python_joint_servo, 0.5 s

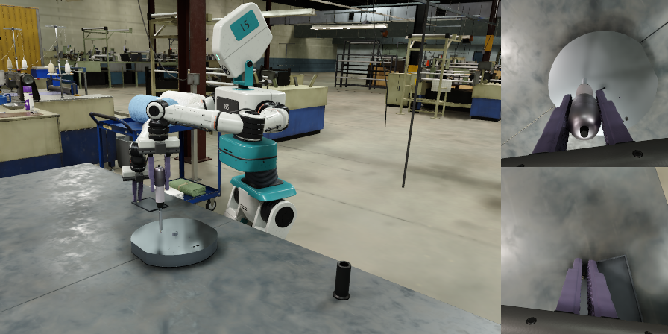R joints 75 20 -97 77 -110 94 -25, 495 -180 779, -3 -35 -94, -100 9 0, 9. L joints 93 44 -84 83 -89 98 -62, 530 271 973, 1 1 -100, -98 19 -1, 36. Torso joints 355. Base. Camera 921 1537 1409, -49 -83 -27, -87 50 3
right.servo_j([1.311, 0.352, -1.689, 1.343, -1.919, 1.638, -0.431])
right.gripper.move(0.009)
left.servo_j([1.617, 0.776, -1.475, 1.457, -1.556, 1.703, -1.075])
left.gripper.move(0.036)
torso.move(0.355)
base.move(0.000, 0.000, 0.000)

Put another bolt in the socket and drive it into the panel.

right.servo_j([1.309, 0.352, -1.690, 1.344, -1.918, 1.634, -0.433])
right.gripper.move(0.010)
left.servo_j([1.616, 0.785, -1.472, 1.459, -1.552, 1.702, -1.082])
left.gripper.move(0.000)
base.move(0.000, 0.000, 0.001)
